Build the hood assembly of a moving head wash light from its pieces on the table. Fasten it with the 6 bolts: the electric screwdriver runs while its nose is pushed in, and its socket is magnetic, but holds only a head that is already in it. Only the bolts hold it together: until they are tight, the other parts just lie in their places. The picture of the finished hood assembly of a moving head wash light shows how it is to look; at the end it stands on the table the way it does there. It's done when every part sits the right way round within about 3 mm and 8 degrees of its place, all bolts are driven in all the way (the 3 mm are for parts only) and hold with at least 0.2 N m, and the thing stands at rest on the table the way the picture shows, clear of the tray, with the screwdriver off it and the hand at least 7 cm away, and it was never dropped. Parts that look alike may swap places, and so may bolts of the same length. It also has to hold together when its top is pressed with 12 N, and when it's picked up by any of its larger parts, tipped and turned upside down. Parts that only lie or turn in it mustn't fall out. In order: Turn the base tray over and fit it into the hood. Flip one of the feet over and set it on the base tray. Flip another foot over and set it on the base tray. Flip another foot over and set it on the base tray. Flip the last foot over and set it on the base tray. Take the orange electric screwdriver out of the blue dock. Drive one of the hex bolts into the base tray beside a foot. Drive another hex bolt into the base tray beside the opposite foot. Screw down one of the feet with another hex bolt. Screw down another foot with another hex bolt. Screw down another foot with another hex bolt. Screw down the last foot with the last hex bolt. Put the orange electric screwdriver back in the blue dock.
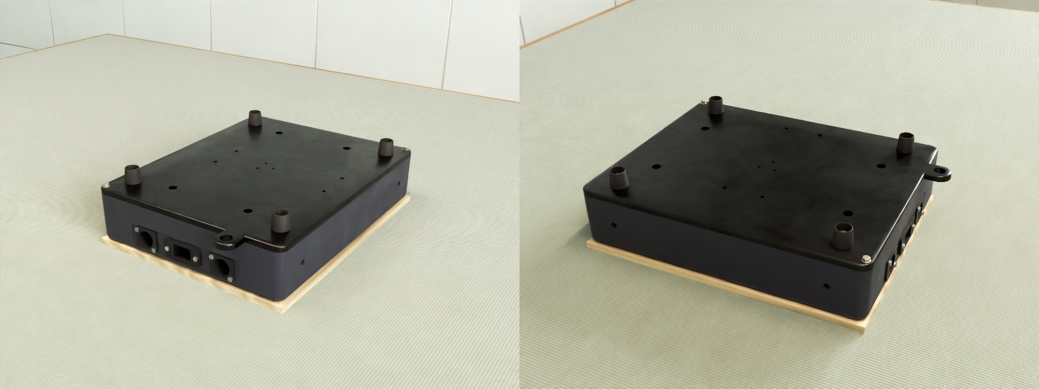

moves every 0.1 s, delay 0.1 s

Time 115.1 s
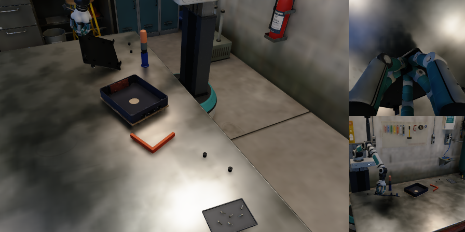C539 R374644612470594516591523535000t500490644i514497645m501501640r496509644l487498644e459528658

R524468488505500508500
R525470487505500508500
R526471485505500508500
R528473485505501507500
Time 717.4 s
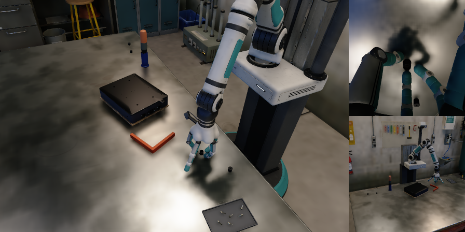C539 R531685422499600500596501473028t500478647i612464629m513517647r487518647l388464630e567538468

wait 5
Rt500502500m500499500
Rt500505500m498497500r503497500
Rt500506500m497496500r503496500
Rt500505500m497496500r503496500
Rt500502499m499499499r501499499
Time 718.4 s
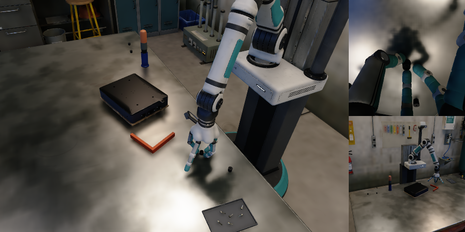C539 R531685422499600500596501473018t500483647i612464629m510514647r490515647l388464630e567538468

Rt500505497i497501503m497496498r503496498l503501503
Ri494502505l506502505
Rt500504499i494502505
Ri494502505l506502505
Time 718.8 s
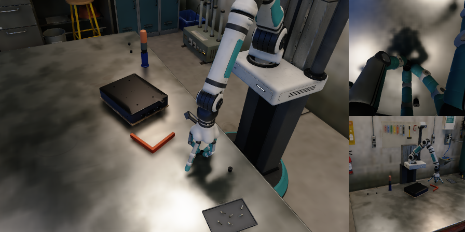C539 R531685422499600500596501473012t500487645i608465634m509512646r491512646l393465634e567538468

Ri494502505l506502505
Ri494502504l506502504
Rl503501502
Rt500503498i497501502l502500501
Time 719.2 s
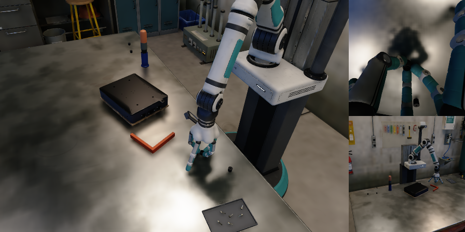C539 R531685422499600500596501473012t500487646i600467639m509512646r491512646l399468639e567538468

Ri497501502l503501502
hold
Rr502497499
R500497501
